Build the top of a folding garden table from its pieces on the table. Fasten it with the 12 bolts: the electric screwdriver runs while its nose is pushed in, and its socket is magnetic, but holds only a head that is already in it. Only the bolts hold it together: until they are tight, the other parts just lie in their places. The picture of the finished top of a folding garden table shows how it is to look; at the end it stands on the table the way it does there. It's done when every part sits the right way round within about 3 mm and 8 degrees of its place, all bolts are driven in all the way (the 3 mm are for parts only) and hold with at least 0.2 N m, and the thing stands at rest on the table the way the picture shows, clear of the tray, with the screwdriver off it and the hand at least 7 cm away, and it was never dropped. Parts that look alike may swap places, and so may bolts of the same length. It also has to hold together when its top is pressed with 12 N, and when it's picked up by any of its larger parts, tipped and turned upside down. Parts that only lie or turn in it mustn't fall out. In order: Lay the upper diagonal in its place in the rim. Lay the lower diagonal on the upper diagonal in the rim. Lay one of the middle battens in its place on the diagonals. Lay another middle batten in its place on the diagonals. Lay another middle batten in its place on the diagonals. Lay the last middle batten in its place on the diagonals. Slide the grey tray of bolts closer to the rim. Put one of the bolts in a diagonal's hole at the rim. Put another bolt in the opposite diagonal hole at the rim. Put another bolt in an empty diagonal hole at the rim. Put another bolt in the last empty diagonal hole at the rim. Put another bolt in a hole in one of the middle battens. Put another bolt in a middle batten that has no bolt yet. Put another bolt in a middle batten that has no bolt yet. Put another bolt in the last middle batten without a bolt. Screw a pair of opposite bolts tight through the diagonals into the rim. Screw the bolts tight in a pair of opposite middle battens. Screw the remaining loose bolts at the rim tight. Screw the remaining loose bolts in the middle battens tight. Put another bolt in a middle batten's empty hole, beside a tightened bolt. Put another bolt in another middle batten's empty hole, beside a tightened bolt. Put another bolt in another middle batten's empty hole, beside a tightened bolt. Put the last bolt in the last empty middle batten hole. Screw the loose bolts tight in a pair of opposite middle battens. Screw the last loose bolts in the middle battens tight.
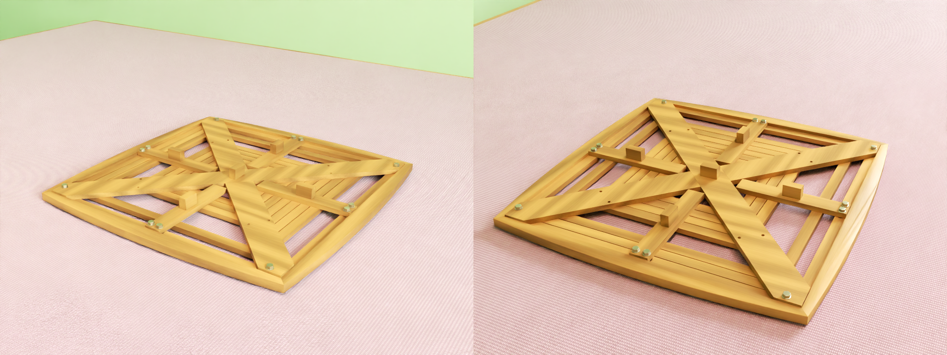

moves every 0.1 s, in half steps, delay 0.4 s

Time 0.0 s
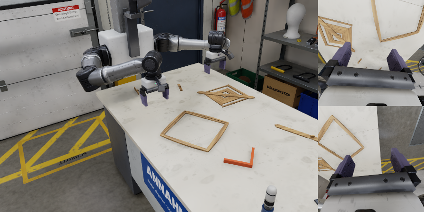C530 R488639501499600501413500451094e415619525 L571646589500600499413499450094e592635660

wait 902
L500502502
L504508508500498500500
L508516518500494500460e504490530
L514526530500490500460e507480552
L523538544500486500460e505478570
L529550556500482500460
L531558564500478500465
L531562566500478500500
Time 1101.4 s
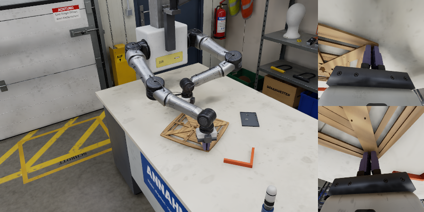C530 R549718511500600499600500497006e487655564 L531719602500600502553499585006e606649629

R500502500500612500500 L500500500500612500500
R500502500500612500500 L500500500500612500500
R500502500500606500500 L500500500500604500500e490476492
R500500500500564500500 L500500500500564500500
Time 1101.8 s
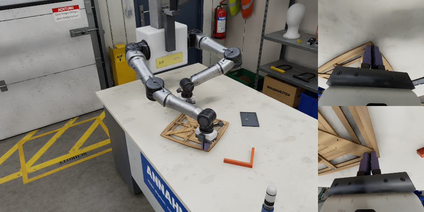C530 R548718511499600500563500422006e487657563 L532719603501600502599499515006e604643627

R500500500500522500508 L500500500500524500508
hold
L500498500
hold
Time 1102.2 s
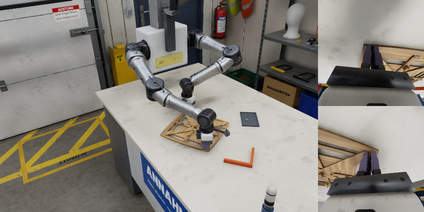C530 R547718512499600500484500401006e487657564 L532719603502600501578499437006e603638625

R500498500500492500500 L500500500500492500500
R500498500500452500500 L500500500500452500500
R500500500500410500500 L500500500500408500500
R500500500500392500500 L500500500500390500500
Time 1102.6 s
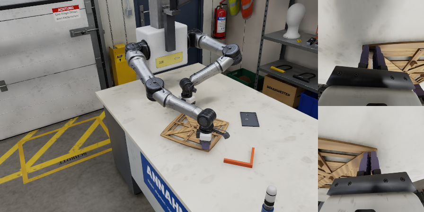C530 R547718512499600501475500403011e487657564 L532719603502600500571499429014e602637625

R500500500500388500500 L500502502500388500500
R500500500500386500500 L500500500500388500500e506518508
R500500500500388500500e500500502 L500500500500388500500
R500500500500388500500 L500500498500388500500
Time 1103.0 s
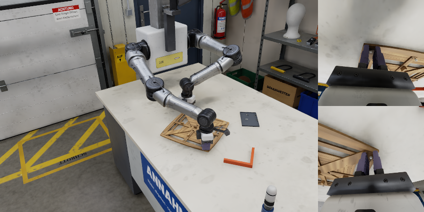C530 R547718511499600500510500401014e487657564 L532719603502600501591499459014e603640626

R498502500500388500500 L500502502500388498500
R500498500500386500500 L498498502500386500500
R500500500500388500500 L500500500500388500500e504522508
R502500500500388500500 L502502500500388500500
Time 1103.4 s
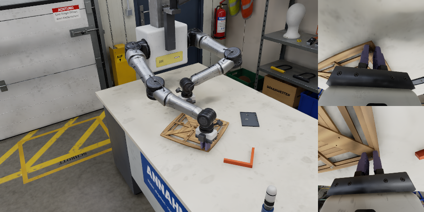C530 R548718511500600499582500443014e487656564 L531719603500600502591499542014e605644628

R502500500500386500500 L500500498500388500500
R500500500500388500500 L498500500500388500500
R500500500500388500500 L500500500500386500500e502528510
R500500500500388500500 L500502500500388500500
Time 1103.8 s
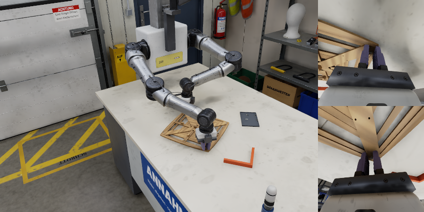C530 R549718511500600499597500524014e487656563 L531719602499600502528499596014e606650630

R500500500500388500500 L502500500500388500500
R500500500500388500500 L500500500500388500500
R500500500500388500500 L500502500500388500500e498530512
R500500500500386500500 L500502500500388500500
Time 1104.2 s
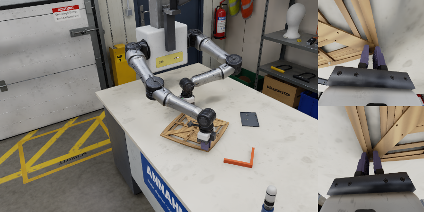C530 R549718512501600499545500589014e486655563 L532719602498600500445499583014e607657632

R500500498500386500500 L500500500500388500500
R500500498500388500500 L500500500500388500500
R500500500500388500500 L500500500500388500500e494534514
R500500502500388500500 L500500500500386500500
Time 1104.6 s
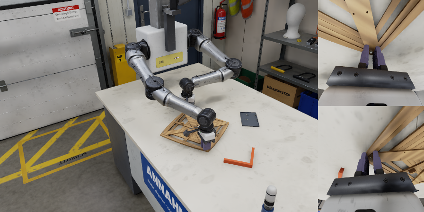C530 R549718513501600500462500592014e486655563 L533719602499600499401499513014e607664635

R500500500500388502500 L500500500500386500500
R500500500500388502500 L498502500500388500500e488538516
R500500502500394500500 L498502500500396500500
R500500500500434500500 L500500500500436500500
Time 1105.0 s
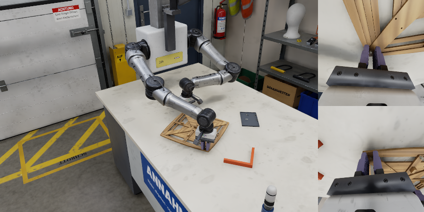C530 R548718513501600501405501531014e486654563 L533719602500600498425499434014e606672638

L500500500500478500500
hold
hold
R500500500500500500500
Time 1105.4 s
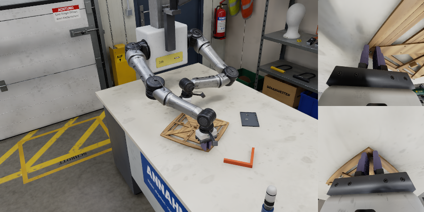C530 R548718513500600501413500450014e487654563 L533719603501600499499499400014e603681642

hold
hold
hold
hold
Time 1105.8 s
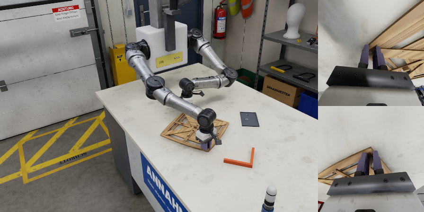C530 R547718512500600501419500442014e487654563 L533719603501600499509499400014e603682642

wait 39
R500500500500500500492 L500500500500502500492
hold
hold
hold
hold
hold
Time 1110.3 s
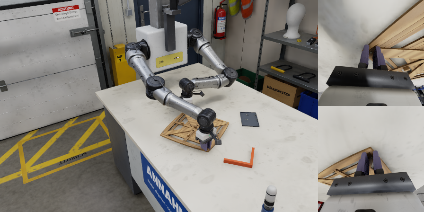C530 R547718512500600501418500442010e487654563 L533719603501600499508499400008e603682642

hold
hold
R500500500500506500500 L500500500500504500500
R500500500500542500500 L500500500500542500500
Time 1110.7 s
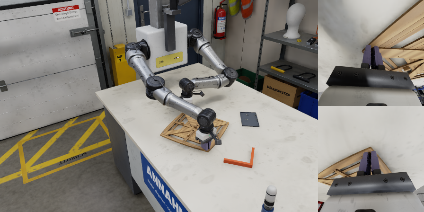C530 R547718512500600501418500442006e487654563 L533719603501600499508499400006e603682642

R500502500500586500500 L500500500500588500500
R500502500500608500500 L500500500500610500500e514456480
R498502500500612500500 L500500500500612500500
R500502500500614500500 L500500500500612500500
